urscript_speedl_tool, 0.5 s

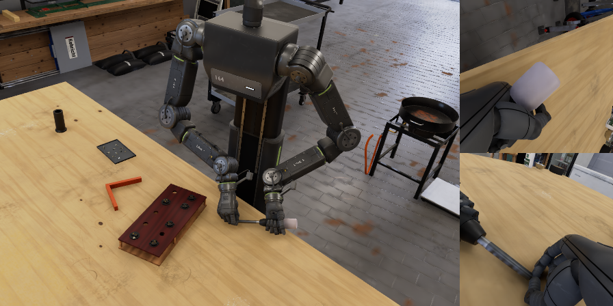R 104 1030 1061, 36 93 -9, -25 0 -97, 0, tips 15 32 90, 17 43 91, 5 38 55, -8 35 49, -18 34 44. L 229 977 974, -22 -11 -97, -36 -92 19, 0, tips 30 -53 87, 17 -30 59, 4 -29 59, -7 -25 56, -18 -24 54. Base. Camera 1787, 4 57 82, 100 -8 0

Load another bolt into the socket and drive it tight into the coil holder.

speedl(in_tool([-0.001, 0.000, 0.000, 0.00, 0.00, 0.00]), a=5) # right
rq_move(255) # right
set_thumb([-0.001, -0.012, 0.002]) # right
set_index([-0.001, 0.011, 0.002]) # right
set_middle([0.000, 0.000, 0.000]) # right
set_ring([0.000, 0.000, 0.000]) # right
set_little([0.000, 0.000, 0.000]) # right
speedl(in_tool([0.030, -0.001, 0.005, 0.00, 0.00, 0.00]), a=5) # left
rq_move(255) # left
set_thumb([0.000, 0.000, 0.000]) # left
set_index([0.000, 0.000, 0.000]) # left
set_middle([0.000, 0.000, 0.000]) # left
set_ring([0.000, 0.000, 0.000]) # left
set_little([0.000, 0.000, 0.000]) # left
set_base([0.000, 0.000, 0.000])
